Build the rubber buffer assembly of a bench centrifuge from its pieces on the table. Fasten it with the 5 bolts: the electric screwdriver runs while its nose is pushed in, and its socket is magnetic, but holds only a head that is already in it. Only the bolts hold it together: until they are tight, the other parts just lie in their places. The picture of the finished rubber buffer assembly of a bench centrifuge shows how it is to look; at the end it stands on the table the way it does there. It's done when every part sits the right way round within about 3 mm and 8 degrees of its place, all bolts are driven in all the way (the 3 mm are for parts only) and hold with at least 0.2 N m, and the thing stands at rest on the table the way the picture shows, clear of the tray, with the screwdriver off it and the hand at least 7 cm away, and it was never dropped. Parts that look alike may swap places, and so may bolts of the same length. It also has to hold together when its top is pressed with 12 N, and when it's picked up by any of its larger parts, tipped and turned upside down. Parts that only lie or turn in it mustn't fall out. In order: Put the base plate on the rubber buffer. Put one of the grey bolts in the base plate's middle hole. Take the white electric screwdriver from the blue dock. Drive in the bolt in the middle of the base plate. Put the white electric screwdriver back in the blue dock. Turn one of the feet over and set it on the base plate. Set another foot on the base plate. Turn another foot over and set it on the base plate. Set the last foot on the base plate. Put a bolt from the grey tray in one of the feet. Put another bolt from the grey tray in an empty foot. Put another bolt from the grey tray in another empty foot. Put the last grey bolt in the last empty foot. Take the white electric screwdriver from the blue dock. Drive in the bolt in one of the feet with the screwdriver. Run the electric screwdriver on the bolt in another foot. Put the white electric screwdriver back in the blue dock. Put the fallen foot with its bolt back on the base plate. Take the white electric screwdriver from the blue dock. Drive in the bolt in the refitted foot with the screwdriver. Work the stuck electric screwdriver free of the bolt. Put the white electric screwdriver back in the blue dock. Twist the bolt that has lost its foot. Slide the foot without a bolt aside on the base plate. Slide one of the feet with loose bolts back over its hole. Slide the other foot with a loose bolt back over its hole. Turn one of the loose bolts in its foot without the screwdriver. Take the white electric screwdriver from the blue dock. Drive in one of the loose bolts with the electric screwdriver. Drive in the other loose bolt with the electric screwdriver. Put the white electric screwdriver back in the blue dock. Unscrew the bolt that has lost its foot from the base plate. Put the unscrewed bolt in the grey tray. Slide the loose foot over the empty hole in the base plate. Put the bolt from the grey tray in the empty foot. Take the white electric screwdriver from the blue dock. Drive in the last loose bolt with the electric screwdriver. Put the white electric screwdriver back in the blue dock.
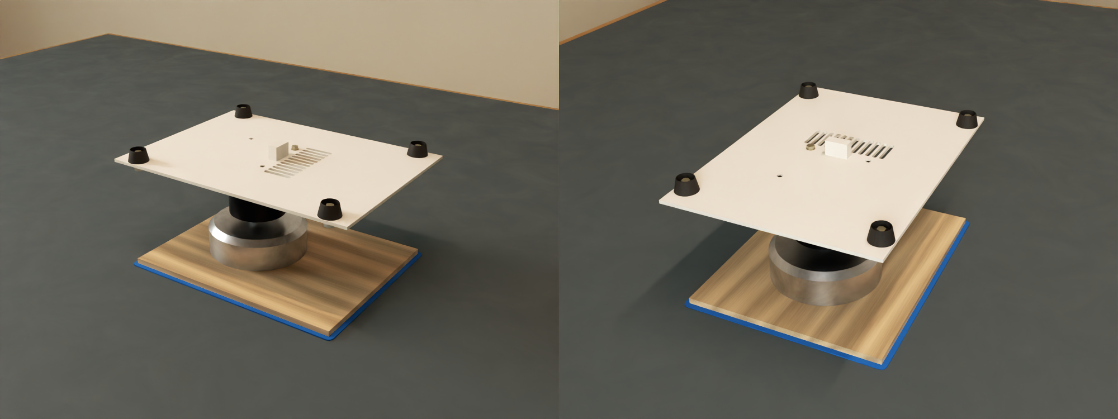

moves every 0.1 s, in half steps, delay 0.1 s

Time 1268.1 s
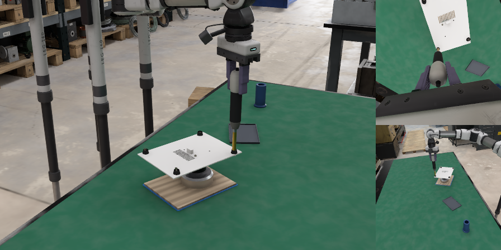C524 R527603531501600500445501584034e455555585

R494500495
R495494494
R495494496
hold
hold
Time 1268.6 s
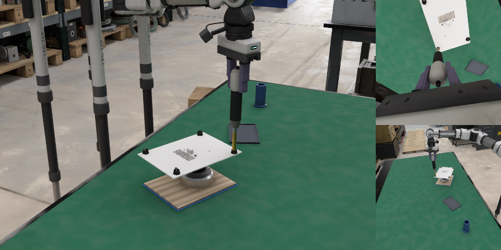C524 R527602530501600500445501584034e456554585

R494504495
R494514495
R494518495
R494518495
hold
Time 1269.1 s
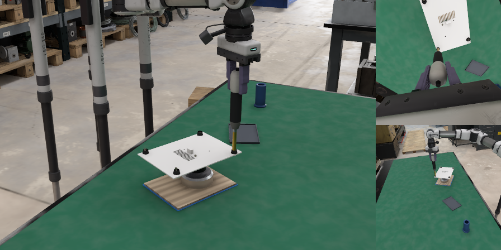C524 R527603530501600500444501583034e456554585

hold
R495508494
R494500495
R494494495
R495496496
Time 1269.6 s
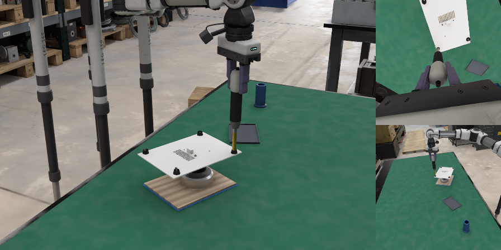C524 R527602530501600500445501584034e456554585

R495498496
R495500496
R495506496
R495516496
R495520496
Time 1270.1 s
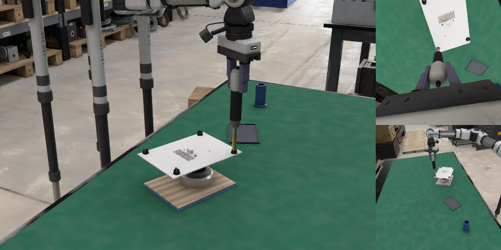C524 R527602531501600500445501584034e456554585

R496520495
hold
hold
R495510494
R495500494
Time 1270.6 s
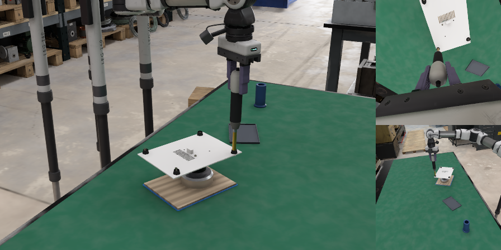C524 R527603530501600500445501584034e456554585

R496494495
R496494495
hold
hold
R496504495
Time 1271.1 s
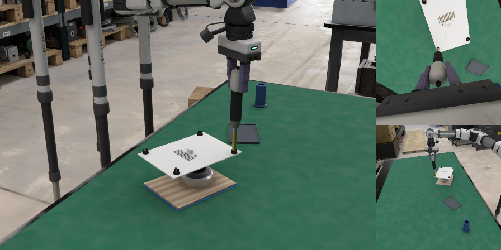C524 R527602530501600500445500584034e456554585

R495512494
R495518494
R495518494
hold
R496514492
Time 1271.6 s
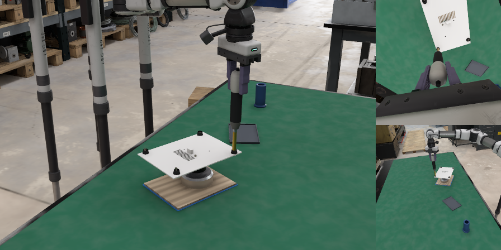C524 R527603530501600500445500583034e456554585

R495508494
R494498495
R495494496
R495494496
hold
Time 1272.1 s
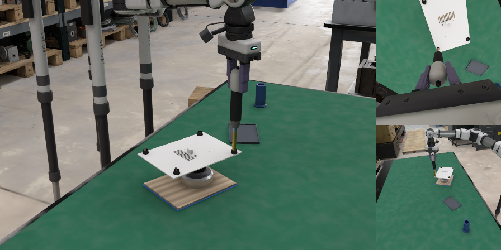C524 R527602530501600500445500584034e456554585

hold
R498498496
R501500498498502499500
R504500501497500500500
R506500502497500500500
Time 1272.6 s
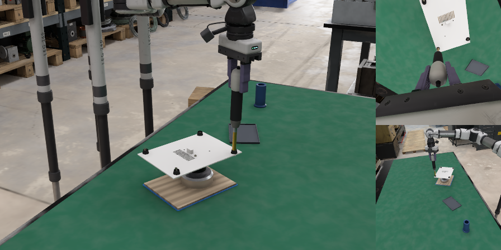C524 R528602531500600499445500584034e457553585

R506498502497500500500
hold
hold
hold
hold
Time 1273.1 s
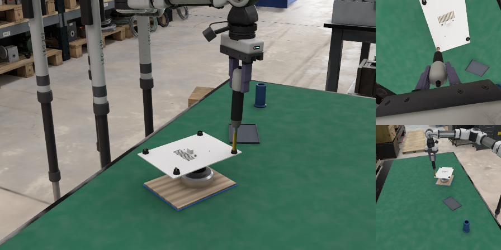C524 R528602531498600499446500584034e458553585

hold
hold
hold
hold
hold
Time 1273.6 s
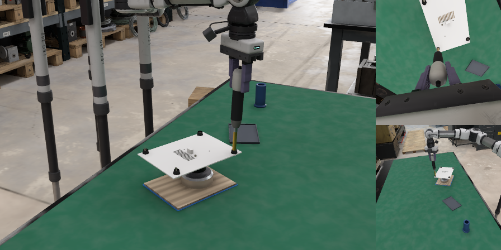C524 R528602531498600499445500584034e458553585

hold
hold
hold
hold
hold
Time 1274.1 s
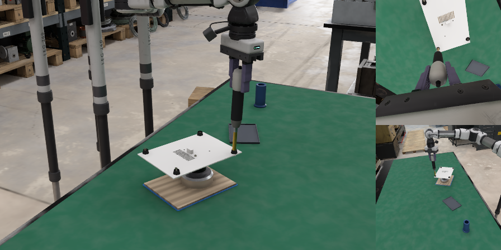C524 R528602531498600499445500584034e458553585

hold
hold
hold
hold
hold
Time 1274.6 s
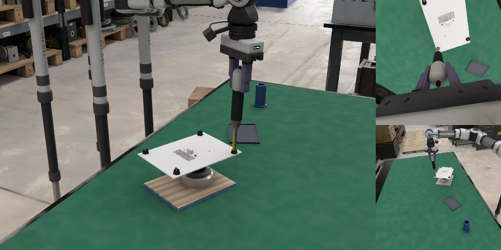C524 R528602531498600499445500584034e458553585

hold
hold
hold
hold
hold
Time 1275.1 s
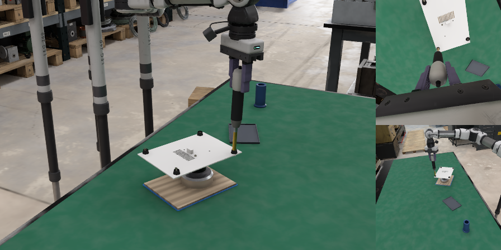C524 R528602531498600499445500584034e458553585

hold
hold
hold
hold
hold
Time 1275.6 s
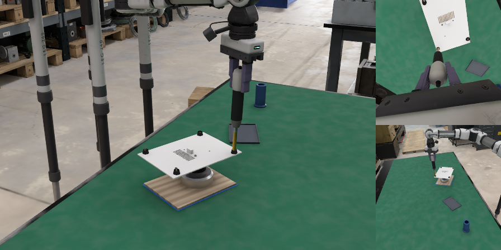C524 R528602531498600499445500584034e458553585

hold
hold
hold
hold
hold
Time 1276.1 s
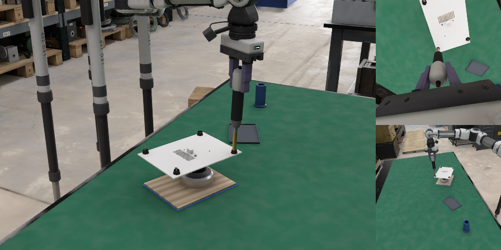C524 R528602531498600499445500584034e458553585

hold
hold
hold
hold
hold
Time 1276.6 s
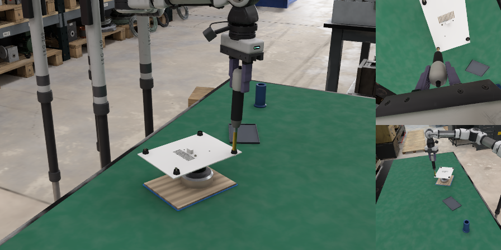C524 R528602531498600499445500584034e458553585

hold
hold
hold
hold
hold
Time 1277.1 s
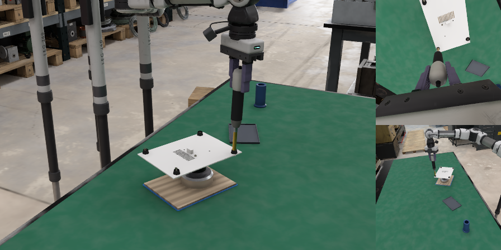C524 R528602531498600499445500584034e458553585

hold
hold
hold
hold
hold
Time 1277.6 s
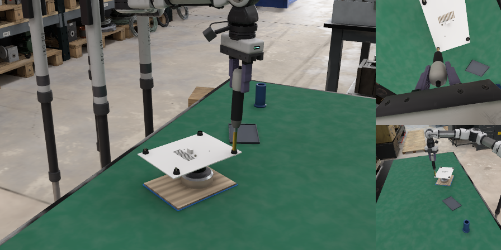C524 R528602531498600499446500584034e458553585

hold
hold
hold
hold
hold
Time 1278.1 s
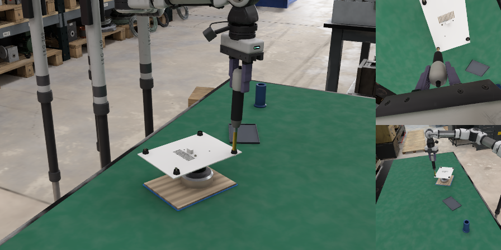C524 R528602531498600499445500584034e458553585

hold
hold
hold
hold
hold
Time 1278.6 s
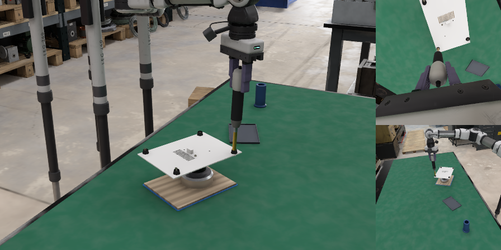C524 R528602531498600499445500584034e458553585

hold
hold
hold
hold
hold
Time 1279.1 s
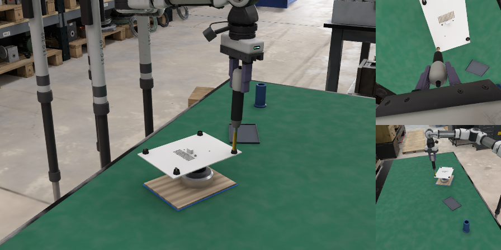C524 R528602531498600499446500584034e458553585

hold
hold
hold
hold
hold
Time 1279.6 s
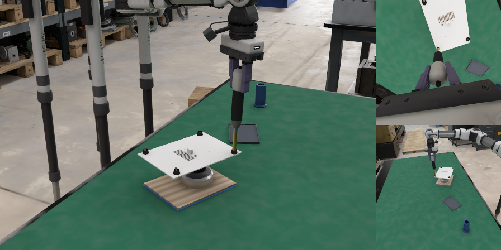C524 R528602531498600499445500584034e458553585

hold
hold
hold
hold
hold
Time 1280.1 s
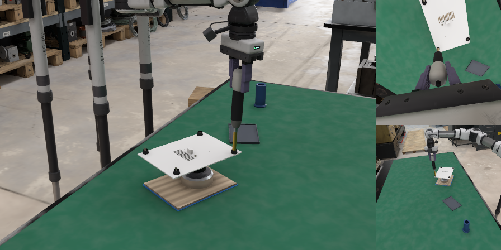C524 R528602531498600499446500584034e458553585

hold
hold
hold
hold
hold
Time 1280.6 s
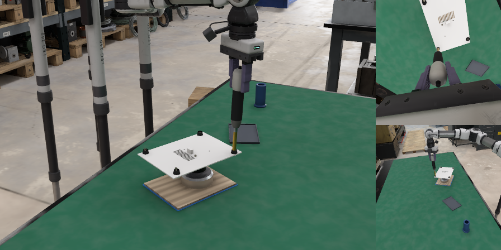C524 R528602531498600499445500584034e458553585

hold
R503502500
R503506500498500499500
R502512497
R502518497
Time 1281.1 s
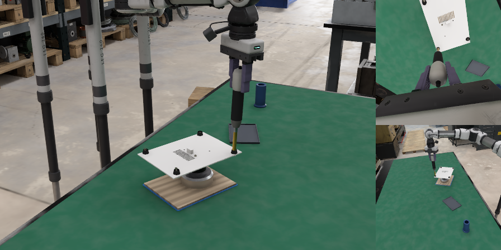C524 R528602531498600499446500584034e458553585

R502518497
R502516497
R502516497
hold
hold
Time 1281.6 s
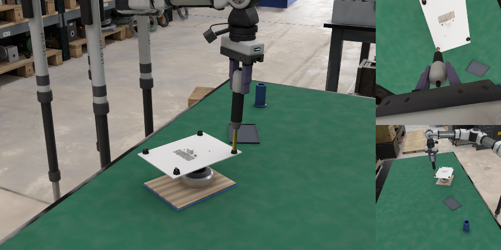C524 R528603531498600499446500584034e458554585

hold
hold
hold
hold
hold
